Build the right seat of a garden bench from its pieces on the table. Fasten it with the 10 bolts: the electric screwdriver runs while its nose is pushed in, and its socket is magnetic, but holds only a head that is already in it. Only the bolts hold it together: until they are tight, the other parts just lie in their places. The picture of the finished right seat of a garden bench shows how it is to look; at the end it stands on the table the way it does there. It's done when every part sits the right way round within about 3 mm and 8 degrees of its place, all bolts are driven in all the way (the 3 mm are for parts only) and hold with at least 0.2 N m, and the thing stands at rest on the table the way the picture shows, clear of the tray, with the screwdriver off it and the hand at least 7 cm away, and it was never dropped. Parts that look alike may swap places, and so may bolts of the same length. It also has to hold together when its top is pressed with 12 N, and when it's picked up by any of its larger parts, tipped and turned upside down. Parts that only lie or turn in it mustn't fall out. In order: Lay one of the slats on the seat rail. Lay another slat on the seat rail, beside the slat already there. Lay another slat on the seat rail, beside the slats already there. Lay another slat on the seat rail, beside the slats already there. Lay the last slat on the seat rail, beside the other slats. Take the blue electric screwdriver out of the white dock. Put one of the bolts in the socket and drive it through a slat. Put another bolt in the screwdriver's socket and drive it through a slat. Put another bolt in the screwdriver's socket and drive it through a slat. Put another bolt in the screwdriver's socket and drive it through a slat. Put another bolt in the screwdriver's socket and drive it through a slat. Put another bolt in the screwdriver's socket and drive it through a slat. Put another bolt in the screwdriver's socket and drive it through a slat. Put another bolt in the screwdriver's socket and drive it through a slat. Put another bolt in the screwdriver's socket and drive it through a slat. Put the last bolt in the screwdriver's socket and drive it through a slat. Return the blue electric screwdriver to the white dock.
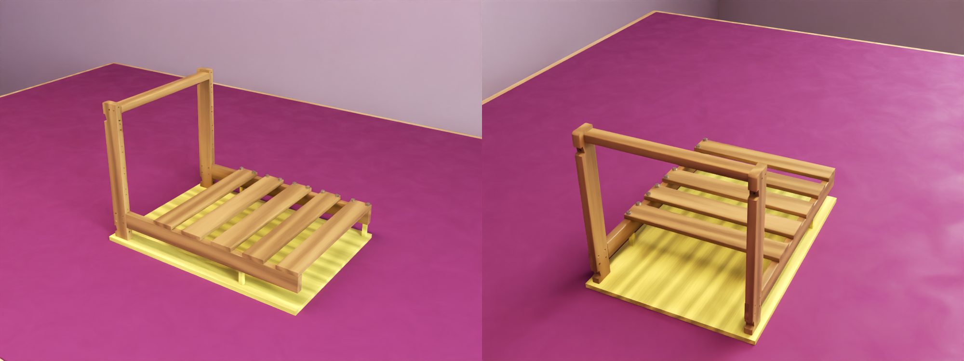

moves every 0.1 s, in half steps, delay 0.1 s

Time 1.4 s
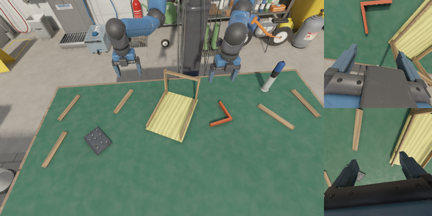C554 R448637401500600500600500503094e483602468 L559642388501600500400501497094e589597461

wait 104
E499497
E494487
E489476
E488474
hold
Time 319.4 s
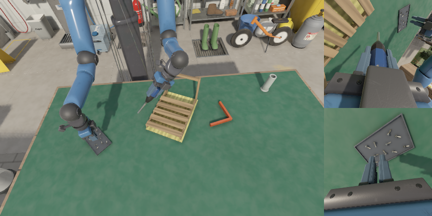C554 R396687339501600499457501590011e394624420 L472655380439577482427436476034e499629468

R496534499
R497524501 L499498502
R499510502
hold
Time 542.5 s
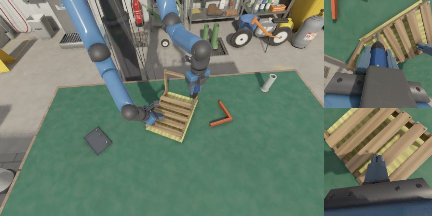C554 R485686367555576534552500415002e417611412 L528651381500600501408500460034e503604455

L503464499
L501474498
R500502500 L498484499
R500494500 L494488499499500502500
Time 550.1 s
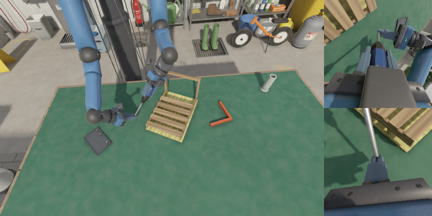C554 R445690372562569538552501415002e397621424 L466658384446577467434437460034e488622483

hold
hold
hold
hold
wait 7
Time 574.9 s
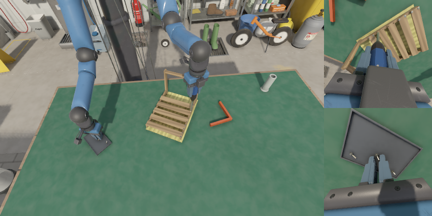C554 R395700347500600500401500514011e393621424 L525648375500600501409500459034e503600450

hold
hold
L500502500
hold
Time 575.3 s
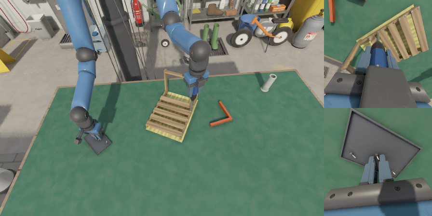C554 R395700347500600500401500514011e393621424 L525648375500600501409500460034e503600451

hold
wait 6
L502498501
L502492501
L502490501
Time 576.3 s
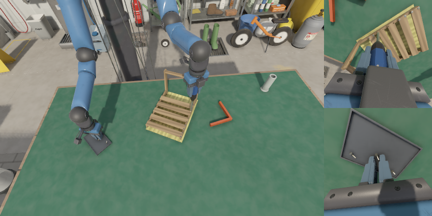C554 R395700347500600500401500514011e393621424 L525648375500600501409500459034e503600451

hold
L499498502
L499502502
L499504502
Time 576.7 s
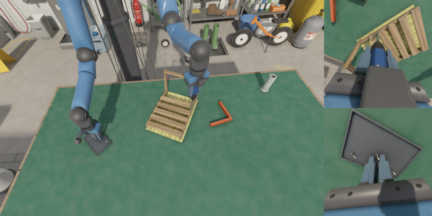C554 R395700347500600500401500514011e393621424 L525648375500600501409500459034e503600451

L499504502
hold
hold
L500504500
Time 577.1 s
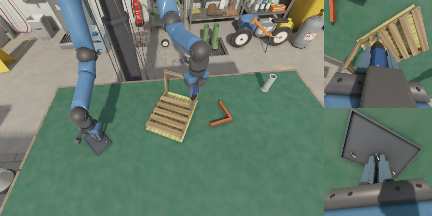C554 R395700347500600500401500514011e393621424 L525648375500600501409500459034e503600451

hold
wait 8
L500502500
L500496500
L500490500
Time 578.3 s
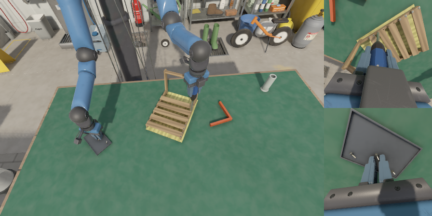C554 R395700347500600500401500514011e393621424 L525648375500600501409500459034e503600451

L500490500
hold
L499498502
L499502502
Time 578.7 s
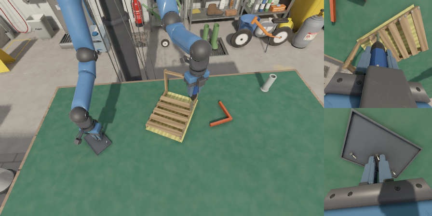C554 R396700347500600500401500514011e393621424 L525648375500600501409500459034e503600451

L499506502
L500506500
hold
hold
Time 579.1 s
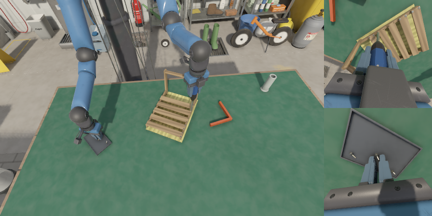C554 R395700347500600500401500514011e393621424 L525648375500600501409500459034e503600451

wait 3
L499504502500500500500
hold
hold
L500502500
hold
hold
L500496500
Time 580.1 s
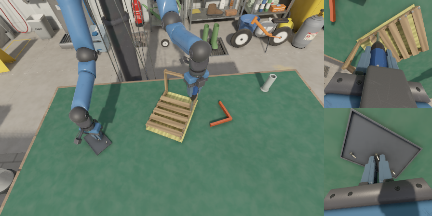C554 R395700347500600500401500514011e393621424 L525648375500600502409501459034e503600450

L500488500
L501480498
L500476496501500498500
L499482497
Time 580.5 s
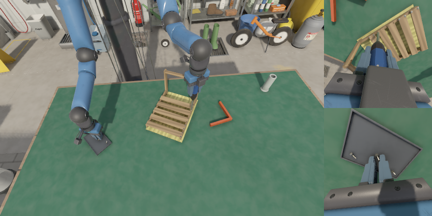C554 R396701347500600500401500514011e393621424 L525646375500600502409501459034e503600450

L500490500
hold
hold
hold
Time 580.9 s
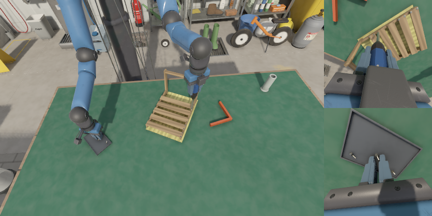C554 R395700347500600500401500514011e393621424 L525645375500600502409501459034e503599449

hold
hold
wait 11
L499500502
L498508503
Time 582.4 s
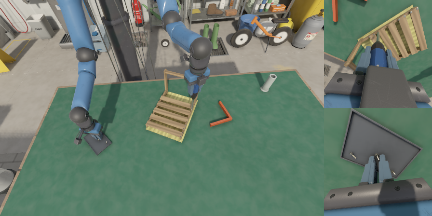C554 R395700347500600500401500514011e393621424 L525645375500600502409501459034e503599449

L496514502
L496514502
L497510501
L499508502
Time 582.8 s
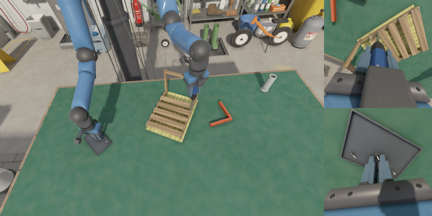C554 R395700347500600500401500514011e393621424 L525647375500600502409501459034e503600450

L500504500
hold
hold
hold
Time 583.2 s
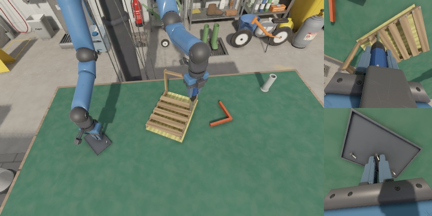C554 R395701347500600500401500514011e393621424 L525649375500600502409501459034e502600450

hold
hold
hold
hold
hold
L499498502
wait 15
R499498502500506500500
R499498502500518500500
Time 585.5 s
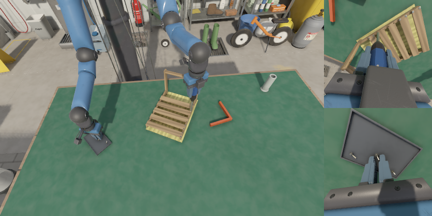C554 R395701347500600500401500514011e393621424 L525649375500600502409501459034e502600450

R499500502500536500500
R500500500500552500500
R500500500500558500500
R500500500498560499500
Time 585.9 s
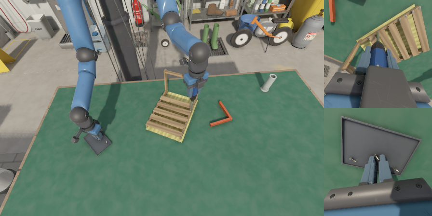C554 R395701347500600501408500539011e393621424 L525649375500600502409501459034e502600450

R499498502498562499500
R499498502500562500500
R499500502500562500500
R499500502500562500500
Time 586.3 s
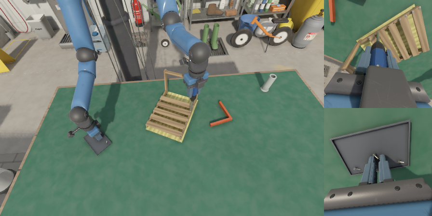C554 R395700347500600500436500577011e393621424 L525649375500600502409501459034e502600450

R499500502500562500500
R497500501500562500500
R497498501500562500500
R500498500500562500500
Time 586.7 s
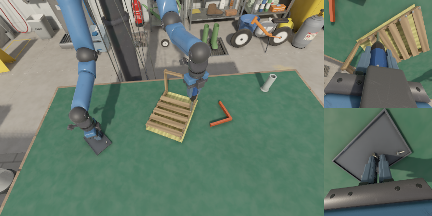C554 R395701347500600500478500598011e393621424 L525649375500600502409501459034e502600450

R500498500500562500500
R500498500500562500500
R500500500500562500500
R500500500500562500500
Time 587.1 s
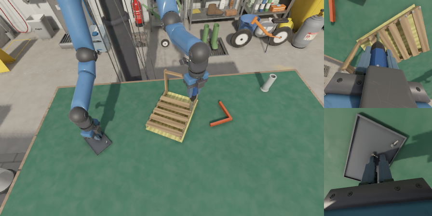C554 R395701347500600501526499597011e393621424 L525649375500600502409501459034e502600450

R500500500500562500500
R499500502499562502500
R499500502499562502500
R500498500498560499500
